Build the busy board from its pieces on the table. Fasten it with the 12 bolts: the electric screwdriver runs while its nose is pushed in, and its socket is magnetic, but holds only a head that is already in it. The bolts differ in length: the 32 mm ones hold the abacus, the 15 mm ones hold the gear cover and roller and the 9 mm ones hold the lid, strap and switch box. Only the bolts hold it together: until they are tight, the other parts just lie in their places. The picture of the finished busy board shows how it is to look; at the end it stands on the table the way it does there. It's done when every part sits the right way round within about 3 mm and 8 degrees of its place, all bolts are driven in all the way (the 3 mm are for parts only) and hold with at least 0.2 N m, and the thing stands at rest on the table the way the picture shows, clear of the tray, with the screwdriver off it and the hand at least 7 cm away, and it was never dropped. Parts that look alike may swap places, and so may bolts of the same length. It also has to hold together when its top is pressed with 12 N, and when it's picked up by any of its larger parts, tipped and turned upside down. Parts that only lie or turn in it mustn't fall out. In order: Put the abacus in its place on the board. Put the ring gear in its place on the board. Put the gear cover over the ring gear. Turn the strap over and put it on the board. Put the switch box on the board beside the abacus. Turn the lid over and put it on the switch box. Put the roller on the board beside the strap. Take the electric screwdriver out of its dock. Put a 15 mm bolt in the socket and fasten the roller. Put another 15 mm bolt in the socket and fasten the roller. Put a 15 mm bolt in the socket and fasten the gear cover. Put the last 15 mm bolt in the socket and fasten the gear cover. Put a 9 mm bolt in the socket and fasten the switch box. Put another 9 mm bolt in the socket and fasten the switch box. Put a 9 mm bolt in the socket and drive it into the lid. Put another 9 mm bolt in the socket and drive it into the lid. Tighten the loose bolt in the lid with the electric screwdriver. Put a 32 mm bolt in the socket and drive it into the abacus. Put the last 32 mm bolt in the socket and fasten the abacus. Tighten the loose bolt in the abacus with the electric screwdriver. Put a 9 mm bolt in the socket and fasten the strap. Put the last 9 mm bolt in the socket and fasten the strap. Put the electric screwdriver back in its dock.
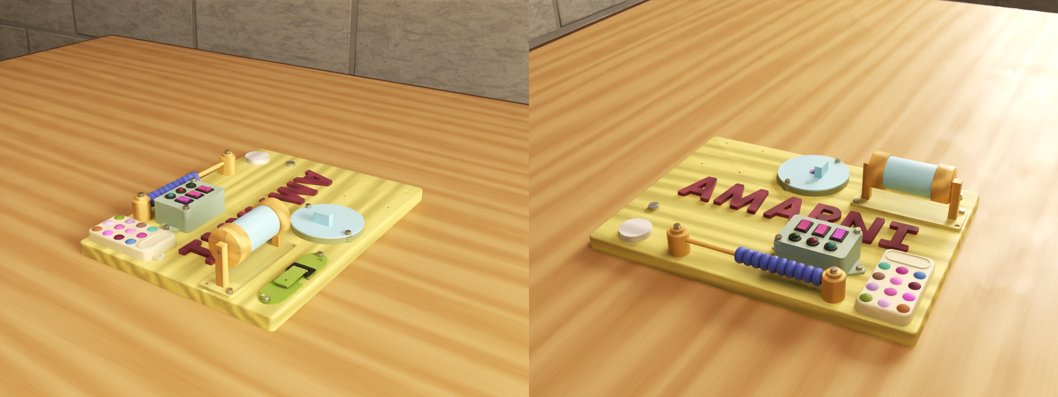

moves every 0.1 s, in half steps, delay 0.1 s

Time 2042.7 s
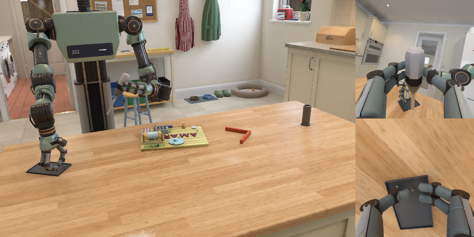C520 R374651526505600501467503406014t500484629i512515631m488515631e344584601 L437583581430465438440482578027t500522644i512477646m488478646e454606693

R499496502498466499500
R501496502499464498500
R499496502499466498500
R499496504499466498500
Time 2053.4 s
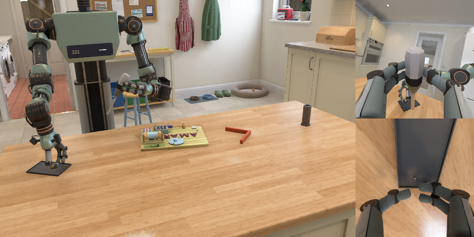C520 R376649529516599506514491599014t500484629i512515631m488515631e342583600 L437583581430465437440482578027t500522644i512477646m488478646e454606693

R495504503500528500500
R495504503498530499500t500501500
R495506503498530499500
R497506503500530500500i500499499m500499499
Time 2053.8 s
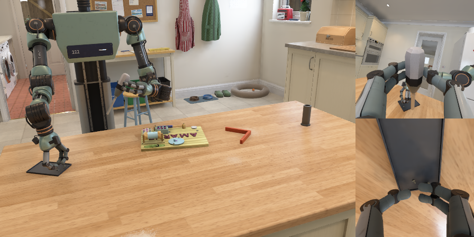C520 R376651529517599502535492593013t500485629i512514631m488514631e341586602 L437583581430465438440482578027t500522644i512477646m488477646e454606693

R497506503500530500500t500501500i500499500m500499500
R497508503500526500500
R497512503501516498500
R497514503501508498500
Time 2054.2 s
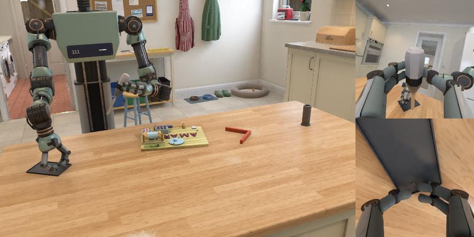C520 R376653529517598499553491584011t500486629i512513631m488513631e341588604 L437583581430465438440482578027t500522644i512477646m488478646e454606693

hold
hold
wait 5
R499498502
R499500502
